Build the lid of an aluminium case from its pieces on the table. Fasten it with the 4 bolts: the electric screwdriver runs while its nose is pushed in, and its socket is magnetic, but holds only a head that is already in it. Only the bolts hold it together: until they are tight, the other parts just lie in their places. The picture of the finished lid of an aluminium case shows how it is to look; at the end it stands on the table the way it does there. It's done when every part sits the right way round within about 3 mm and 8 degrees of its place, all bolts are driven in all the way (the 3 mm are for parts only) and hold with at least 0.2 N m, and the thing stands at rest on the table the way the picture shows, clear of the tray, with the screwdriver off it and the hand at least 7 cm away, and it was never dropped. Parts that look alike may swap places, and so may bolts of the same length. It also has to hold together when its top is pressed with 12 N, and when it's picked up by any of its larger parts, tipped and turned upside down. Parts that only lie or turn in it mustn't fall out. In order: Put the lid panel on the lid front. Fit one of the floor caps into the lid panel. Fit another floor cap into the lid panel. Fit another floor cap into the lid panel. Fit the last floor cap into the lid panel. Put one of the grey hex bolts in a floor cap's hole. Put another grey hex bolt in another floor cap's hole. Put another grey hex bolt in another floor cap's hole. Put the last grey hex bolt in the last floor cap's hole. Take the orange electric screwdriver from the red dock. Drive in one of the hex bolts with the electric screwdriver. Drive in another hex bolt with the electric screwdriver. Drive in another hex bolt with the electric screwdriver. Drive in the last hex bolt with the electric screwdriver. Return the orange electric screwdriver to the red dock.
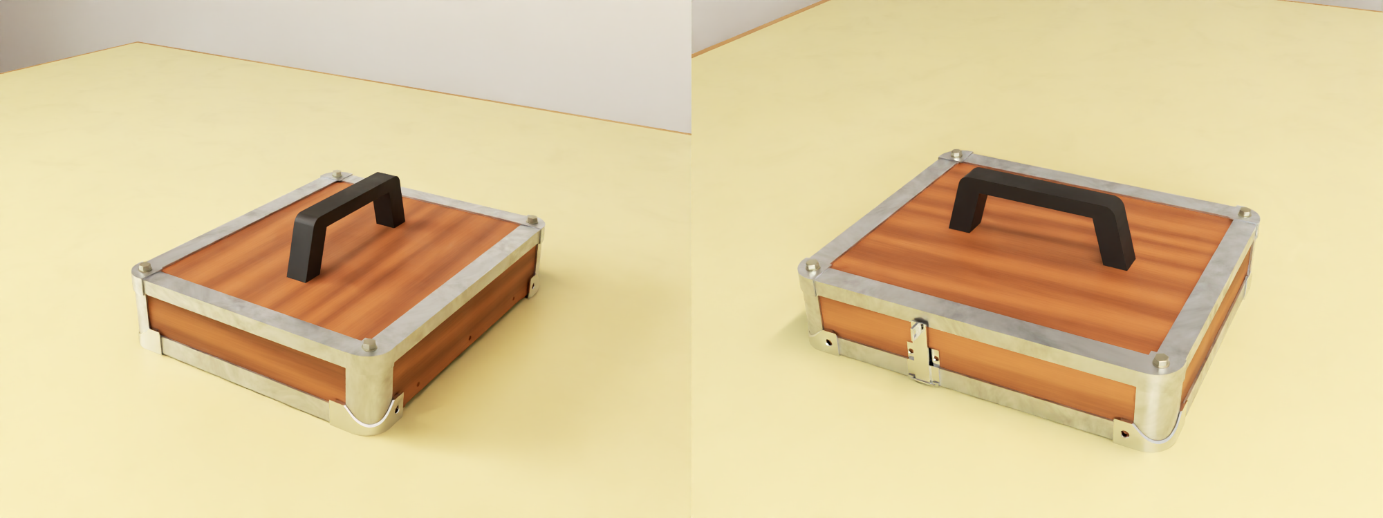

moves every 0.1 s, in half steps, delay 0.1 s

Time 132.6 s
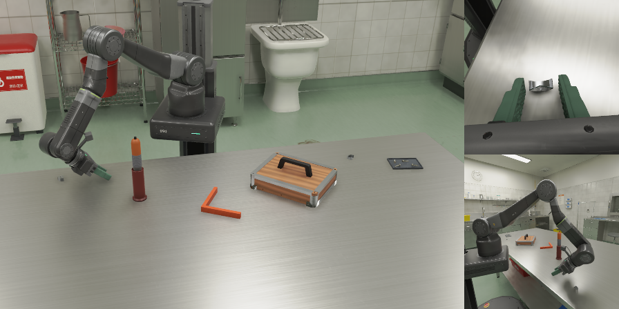C528 R387747678561570537553500415039e394628686

hold
R501498501500500500497
hold
R501498501500500500497
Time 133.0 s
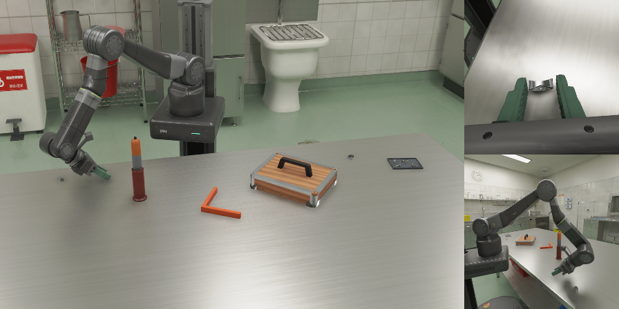C528 R387747678561570538553500415033e394628686

hold
R501500501500500500497
hold
R501498501500500500497
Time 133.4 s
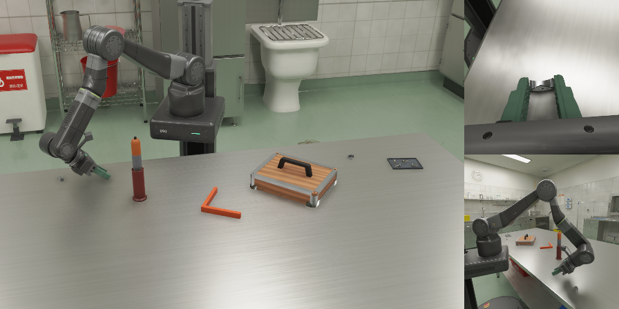C528 R387747678561570538553500415027e394628686

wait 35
R503496500
R503490500
R504480502500500503500
R505472503501502504500
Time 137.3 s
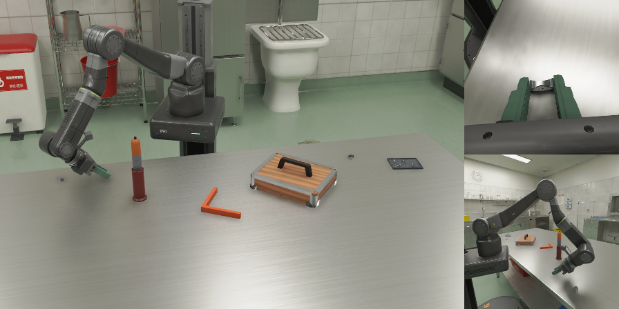C528 R387745678560570538553500415027e395627686

R511464503501506510500
R515460502503512516500
R520458501503516521500
R525462501504518526500
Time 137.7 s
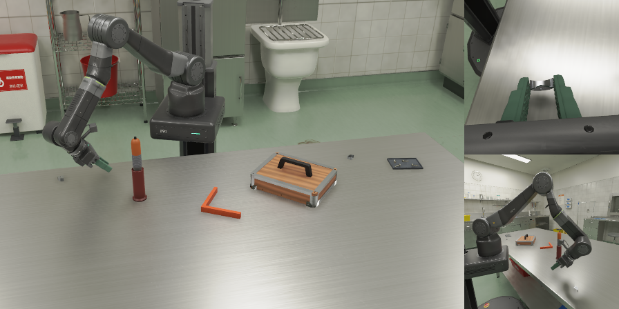C528 R390737678555576535546507411027e400616690

R527464500504518529500
R526468499505518530500
R524470497505520530500
R527472497504520529500
